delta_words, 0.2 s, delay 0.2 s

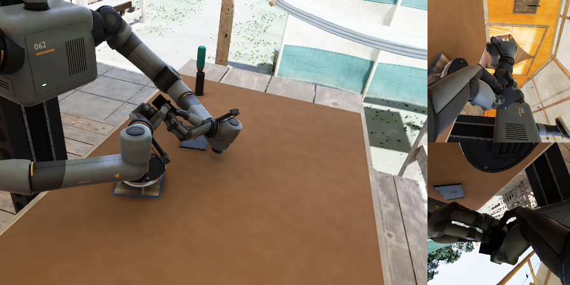R -107 486 903, 46 -29 84, -65 53 54, 16, tips 17 24 108, 26 69 109, 6 44 75, -13 40 67. L -76 501 903, -82 -57 10, 35 -35 87, 0, tips 17 -40 123, 24 -53 124, 6 -53 124, -14 -42 57. Base. Camera 1478, 6 55 83, 99 -10 0

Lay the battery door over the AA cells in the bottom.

R right 1 away 3t500500500i500500500m500500500r500500500 L right 0t502490496i500507497m500504498r500500500 B500500500
